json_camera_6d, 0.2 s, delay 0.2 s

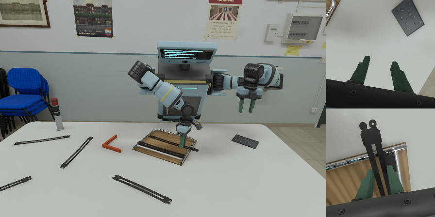R 108 202 1041, -8 96 26, -44 20 -87, 27. L 437 9 995, -3 92 38, 100 2 3, 44. Base. Camera 654, 2 -92 -38
{"right": {"position": [0.108, 0.202, 1.041], "rotation": [0.892, 0.190, -0.409, -0.443, 0.200, -0.874], "gripper": 0.027}, "left": {"position": [0.437, 0.009, 0.995], "rotation": [-0.020, -0.382, 0.924, 0.999, 0.016, 0.028], "gripper": 0.044}, "base": [0.000, 0.000, 0.000]}

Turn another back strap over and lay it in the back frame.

{"right": {"position": [0.096, 0.205, 1.051], "rotation": [0.892, 0.191, -0.409, -0.443, 0.200, -0.874], "gripper": 0.017}, "left": {"position": [0.437, 0.009, 0.995], "rotation": [-0.020, -0.382, 0.924, 0.999, 0.016, 0.028], "gripper": 0.044}, "base": [0.000, 0.000, 0.000]}
